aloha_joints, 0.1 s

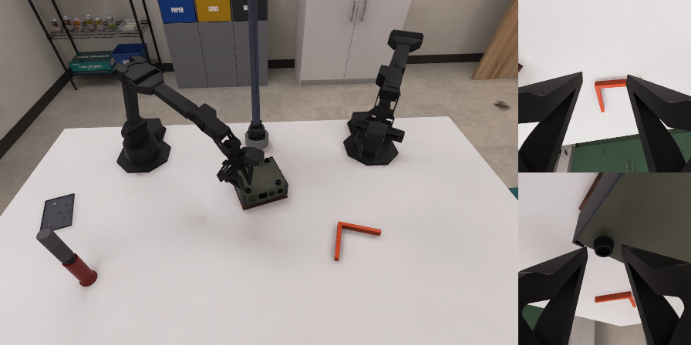R joints 58 19 91 0 48 0, 334 -37 98, 20 32 -93, -85 53 0, 31. L joints 26 -25 124 1 67 -1, 304 348 183, 22 -12 -97, 45 89 -1, 40. Camera 974 6 810, -70 0 -71, 2 100 -2
[0.457, -0.441, 2.159, 0.011, 1.171, -0.016, 0.60, 1.005, 0.334, 1.595, 0.006, 0.830, -0.005, 0.47]

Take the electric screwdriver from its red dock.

[0.457, -0.441, 2.159, 0.011, 1.171, -0.016, 0.60, 0.972, 0.294, 1.586, 0.043, 0.891, 0.037, 0.70]
